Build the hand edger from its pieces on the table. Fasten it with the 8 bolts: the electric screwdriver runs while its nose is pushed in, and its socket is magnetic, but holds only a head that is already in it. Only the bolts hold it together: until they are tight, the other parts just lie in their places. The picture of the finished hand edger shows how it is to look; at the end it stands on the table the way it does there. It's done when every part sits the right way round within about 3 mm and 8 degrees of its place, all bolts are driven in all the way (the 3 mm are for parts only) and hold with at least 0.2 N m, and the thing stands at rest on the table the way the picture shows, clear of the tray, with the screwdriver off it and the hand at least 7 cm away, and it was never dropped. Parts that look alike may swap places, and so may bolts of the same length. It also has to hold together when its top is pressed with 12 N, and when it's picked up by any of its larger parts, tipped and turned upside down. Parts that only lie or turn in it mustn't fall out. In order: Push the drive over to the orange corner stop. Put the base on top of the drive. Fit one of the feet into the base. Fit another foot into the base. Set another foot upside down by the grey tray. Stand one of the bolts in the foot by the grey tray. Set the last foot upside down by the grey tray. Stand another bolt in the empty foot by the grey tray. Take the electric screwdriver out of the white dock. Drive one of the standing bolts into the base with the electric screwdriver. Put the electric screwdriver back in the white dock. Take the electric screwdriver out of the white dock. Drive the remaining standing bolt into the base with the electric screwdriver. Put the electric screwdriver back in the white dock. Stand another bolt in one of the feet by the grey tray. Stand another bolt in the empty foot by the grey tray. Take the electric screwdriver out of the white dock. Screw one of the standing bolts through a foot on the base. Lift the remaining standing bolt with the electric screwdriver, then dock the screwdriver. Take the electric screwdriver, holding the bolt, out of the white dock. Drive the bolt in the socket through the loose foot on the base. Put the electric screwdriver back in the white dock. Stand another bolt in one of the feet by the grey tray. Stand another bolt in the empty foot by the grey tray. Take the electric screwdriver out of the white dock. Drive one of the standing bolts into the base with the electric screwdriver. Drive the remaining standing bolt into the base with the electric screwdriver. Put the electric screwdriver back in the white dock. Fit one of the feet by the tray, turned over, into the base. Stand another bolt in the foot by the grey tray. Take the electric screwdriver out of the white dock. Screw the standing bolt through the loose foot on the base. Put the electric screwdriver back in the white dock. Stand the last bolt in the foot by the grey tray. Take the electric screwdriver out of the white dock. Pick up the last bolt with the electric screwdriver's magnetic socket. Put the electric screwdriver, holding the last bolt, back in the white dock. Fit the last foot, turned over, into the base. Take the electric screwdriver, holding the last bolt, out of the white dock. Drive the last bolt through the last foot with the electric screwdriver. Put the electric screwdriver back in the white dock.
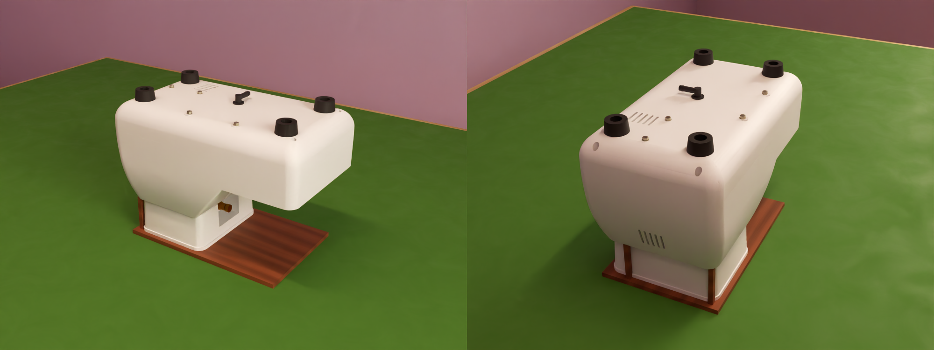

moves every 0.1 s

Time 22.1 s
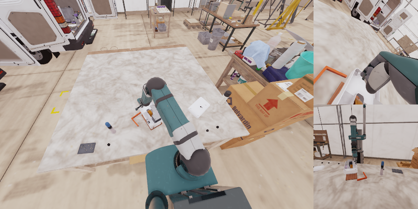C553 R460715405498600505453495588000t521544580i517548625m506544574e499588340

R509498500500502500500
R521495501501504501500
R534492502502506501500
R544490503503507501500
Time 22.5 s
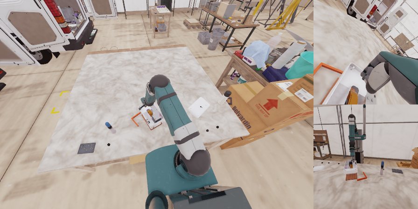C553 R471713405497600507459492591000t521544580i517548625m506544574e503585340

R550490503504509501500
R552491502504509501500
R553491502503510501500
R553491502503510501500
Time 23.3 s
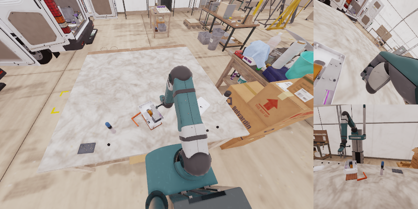C553 R512705407497598519485481597000t521544580i517548625m506544574e526576343

R553490500504511500500
R553489498504511500500
R552491496504511500500
R552493496503510500500
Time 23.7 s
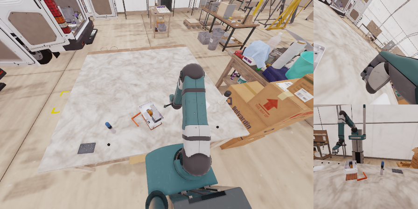C553 R537701406500597526503474597000t521544580i517548625m506544574e538572342

R554493496503511499500
R555492496504511499500
R554491495504511499500
R552489494504510499500
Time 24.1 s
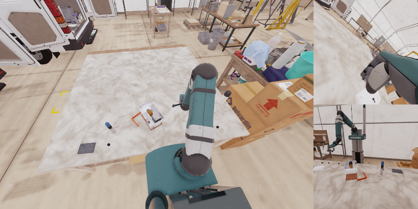C553 R559697405505595530519469593000t521544580i517548625m506544574e549571340

R552487493504510498500
R553486494504511498500
R553487494503511499500
R553488494503511499500
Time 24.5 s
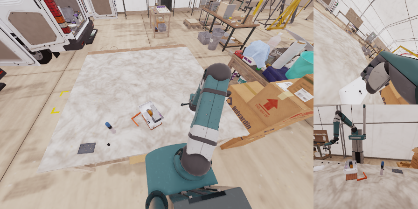C553 R582691402512593534532464588000t521544580i517548625m506544574e560568335

R554490493504510498500
R555491492504510497500
R555491491503510498500
R554491491503510498500
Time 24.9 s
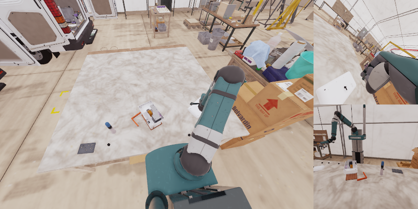C553 R605687399520591536544459580000t521544580i517548625m506544574e570568331

R551491491504509498500
R547493491503509498500
R538495492502507498500
R528497494502505498500
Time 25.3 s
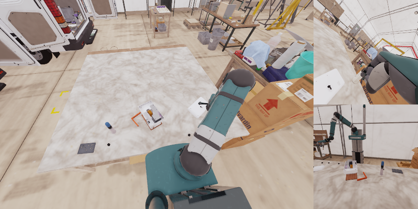C553 R621684396526589537551455573000t521544580i517548625m506544574e577569327

R516498496
hold
hold
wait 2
R501501500
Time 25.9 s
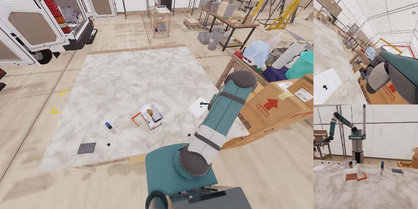C553 R626684395528588538552453571000t521544580i517548625m506544574e579569326

R500503500
R500507500e500507500
R500512500
R500516499e499517499
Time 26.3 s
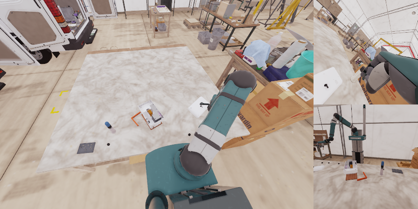C553 R626685395528588538552453571000t521544580i517548625m506544574e580570326

R500520500e499521498
R500524500e498525497
R500525500e498527497
R500529500e498530497
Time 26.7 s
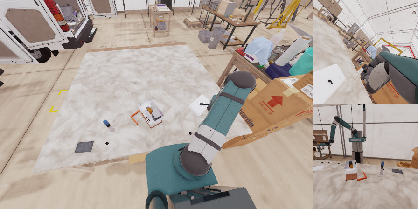C553 R626686395528588538552453571000t521544580i517548625m506544574e580570327

R500532500e498534497
R500534500e496537495
R500536500e495540494
R500537500e494542491
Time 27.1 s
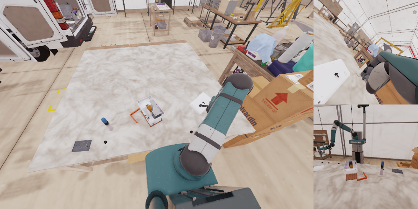C553 R626691395528588538552453571000t521544580i517548625m506544574e581575329

R500538499e492544489
R500538500e490545487
R500537500e489545485
R500536500e487545482
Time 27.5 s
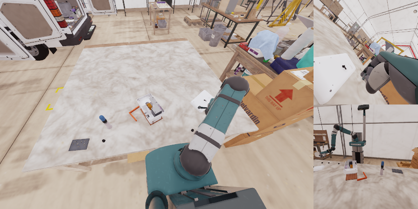C553 R626698395528588538552453571000t521544580i517548625m506544574e583579331

R500535499e486545480
R500533500e484543478
R500530500e483541477
R500527500e482539476
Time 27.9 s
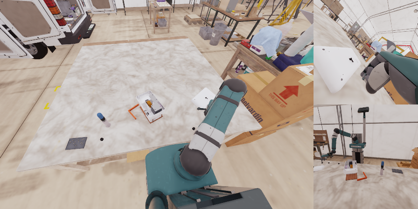C553 R626702395528588538552453571000t521544580i517548625m506544574e584583332

R500525500e482536475
R500521500e481532474
R500516500e481528474
R500512499e481524474
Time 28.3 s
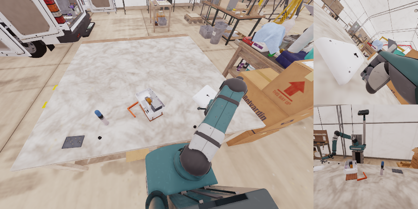C553 R626701395528588538552453571000t521544580i517548625m506544574e584582332

R500508499e482519475
R500503500e483514477
Re485511479
Re487509482
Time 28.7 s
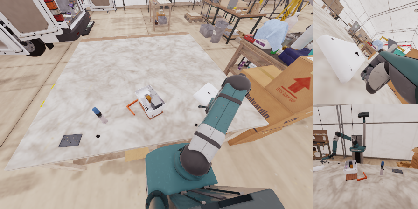C553 R626694395528588538552453571000t521544580i517548625m506544574e582578330

Re488509484
Re488510484
Re488509484
Re488509484
Re488509484
Re488509483
Re488509483
Re488509483
Re488509483
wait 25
R500501500500500501500
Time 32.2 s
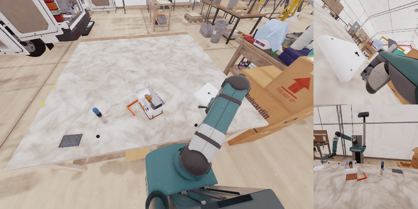C553 R626695395528588538552453571000t521544580i517548625m506544574e582578330

R501501500500502504500
R501501500499503508500
R500502499498505512500
R500503498498507514500
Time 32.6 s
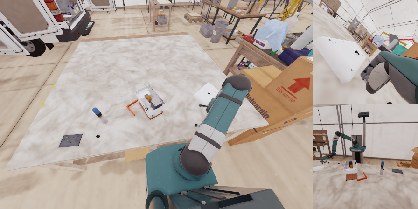C553 R626696395521591536558459570000t521544580i517548625m506544574e582577329

R501503498498508516500
R501503498497508516500
R501503499497508515500
R501506499497508513500
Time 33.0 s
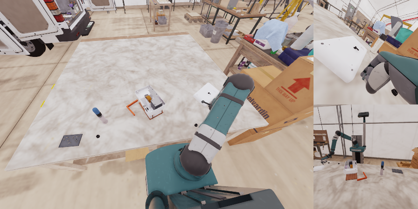C553 R625697394502595531576479562000t521544580i517548625m506544574e582575328

R501514498498506509500
R500519499499503505500
R498517502
R495513505500499500500
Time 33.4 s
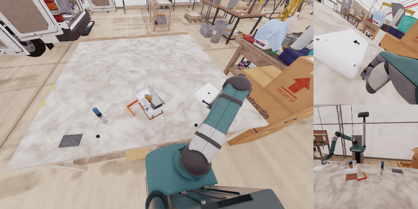C553 R624704394494595529581487558000t521544580i517548625m506544574e583579330

R490506507501497498500
R485502509502495497500
R479500509503494495500
R475499510504492494500
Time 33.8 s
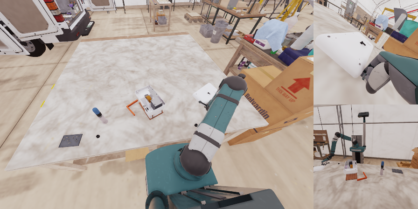C553 R620706397496595531577483562000t521544580i517548625m506544574e581581333

R474500512504491493500
R474500514504491492500
R474500515503490492500
R475501517502490492500
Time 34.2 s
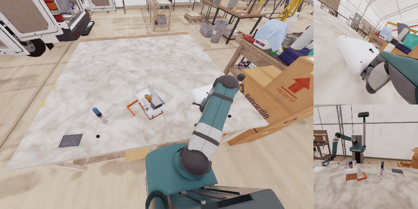C553 R608706404503593536564470571000t521544580i517548625m506544574e576583337

R477501520501490492500
R479501522500490492500
R480501523500490492500
R481500525500490492500
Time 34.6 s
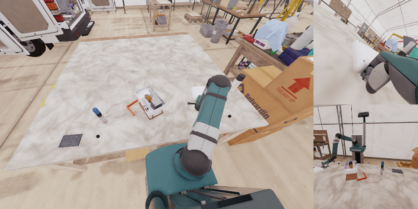C553 R600706411508593537550464579000t521544580i517548624m506544574e571586341

R485500527499491493500
R488500526498492493500
R491499524498493493500
R494499521498494494500
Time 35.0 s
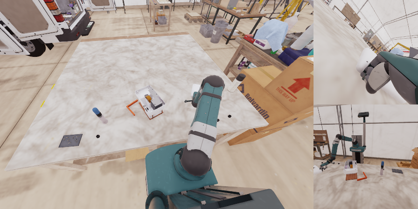C553 R595706424514592536534461586000t521544580i518547624m506544574e567589344

R496499518498495496500
R497499517498496496500
R498499516498496497500i499501500
R499500516498497497500
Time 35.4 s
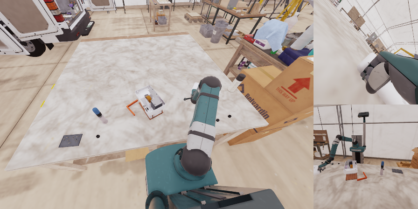C553 R593706431518592534526462589000t521544580i517547624m506544574e565592345

R499500516498497497500i500501500
R500500515498497496500i499502501
R501499515498497497500i499503501
R501499514498497497500
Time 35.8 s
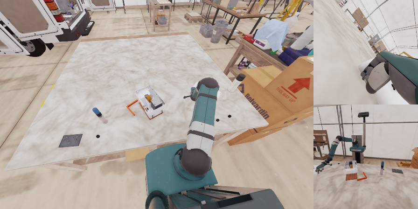C553 R594706438521592532520464591000t521544580i517549625m506544574e564595346

R501500513498497497500i500499500
R502500512498498498500
R502500512498498498500
R502500511
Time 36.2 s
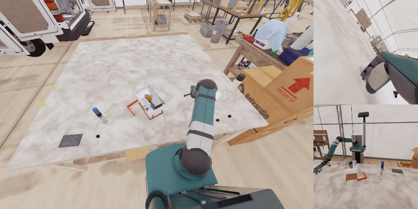C553 R594706443523593530515466593000t521544580i517548625m506544574e564598347

R502500510499499499500
R501500509498498498500
R497498504
R495493499499499499500
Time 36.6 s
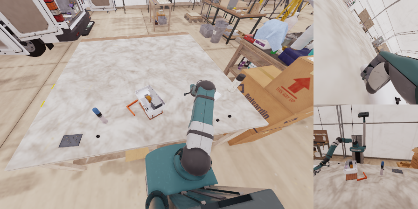C553 R595706447524593528512468594000t521544580i517548624m506544574e563600348

R495482497
R496474498500499500500
R496474498
R497481498
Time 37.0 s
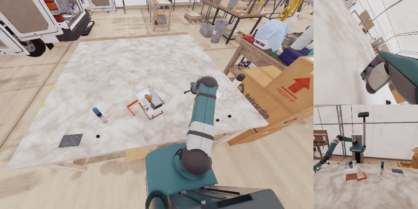C553 R593696446524593529511468594000t521544580i517548624m506544574e562591346

R498490499
hold
R500500500
hold
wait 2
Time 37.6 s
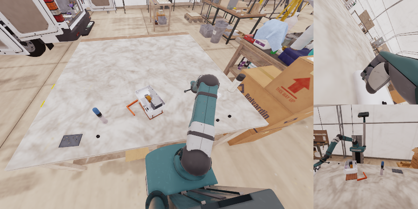C553 R592694445524593528511468594000t521544580i517548624m506544574e562589345

hold
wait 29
R508498498499501501500
R518496497499504502500
R530494495499506503500
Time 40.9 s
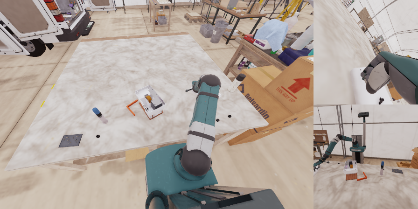C553 R597693444523594526515470594000t521544580i517548624m506544574e563589345

R539493493498508504500
R544492492498509505500
R548492491498510505500
R549494490498510505500
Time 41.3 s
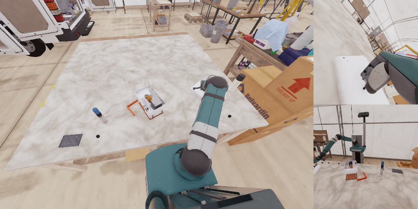C553 R617690441520596520530474592000t521544580i517548624m506544574e571589342

R548495490498510505500
R548495489498510505500
R550494489499510504500
R551494491499510504500
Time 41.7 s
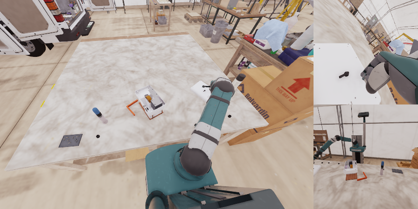C553 R637688436515598515546479587000t521544580i517548624m506544574e579593339

R550494492498510505500
R548494492499510505500
R545494490499509504500
R537495490499507503500
